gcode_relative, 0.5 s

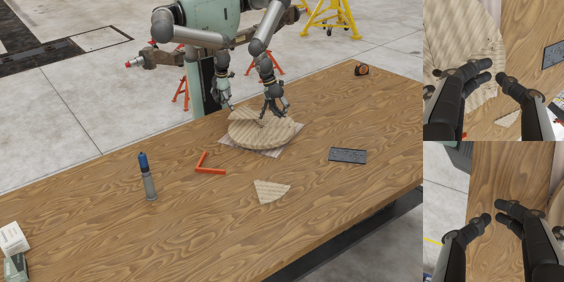R 365 -105 862, -17 -9 -98, 86 48 -19, 5, tips 0 -13 145, 23 11 147, 0 10 147, -23 98 133. L 668 69 877, 29 17 -94, 81 48 34, 5, tips 0 12 145, 23 -11 147, 0 -11 146, -23 -98 134. Base. Camera 2098 -728 1801, -80 26 -53, 37 92 -11

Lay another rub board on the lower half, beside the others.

T1 G91 G1 X-4.2 Y-3.7 Z-20.6 A0.0 B0.0 C0.0 S5.9
T2 G91 G1 X-4.5 Y-4.1 Z-20.6 A0.0 B0.0 C0.0 S5.6
